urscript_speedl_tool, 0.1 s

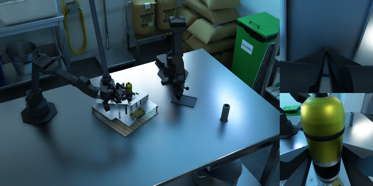R -68 1069 1339, 87 31 39, 41 -1 -91, 34. L 225 1292 1551, 0 100 0, -26 0 -97, 2. Camera 1308, -1 63 78, 100 1 0

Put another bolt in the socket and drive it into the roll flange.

speedl(in_tool([-0.009, 0.001, 0.004, 0.00, 0.00, 0.00]), a=5) # right
rq_move(142) # right
speedl(in_tool([-0.003, -0.005, -0.008, 0.00, 0.00, 0.00]), a=5) # left
rq_move(255) # left
